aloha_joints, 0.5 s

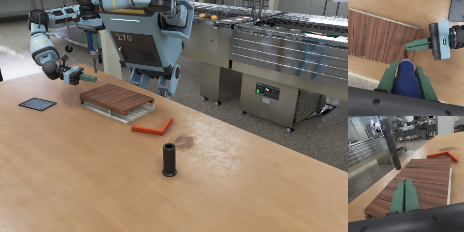R joints 120 28 -127 88 -155 -50 49, 477 6 120, -24 96 -15, 97 25 0, 2. L joints 142 15 -96 93 -68 89 64, 470 17 274, 0 1 -100, -22 -98 -1, 34. Torso joints 379. Base. Camera 1590 935 619, -81 -38 -44, -42 91 0
[2.484, 0.260, -1.677, 1.627, -1.183, 1.552, 1.125, 0.31, 2.089, 0.493, -2.219, 1.533, -2.712, -0.870, 0.849, 0.02, 0.379, 0.000, 0.000, 0.000]

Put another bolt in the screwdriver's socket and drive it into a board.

[2.485, 0.260, -1.676, 1.627, -1.182, 1.553, 1.125, 0.18, 2.007, 0.492, -2.171, 1.481, -2.681, -0.949, 0.804, 0.03, 0.379, 0.000, 0.000, 0.000]
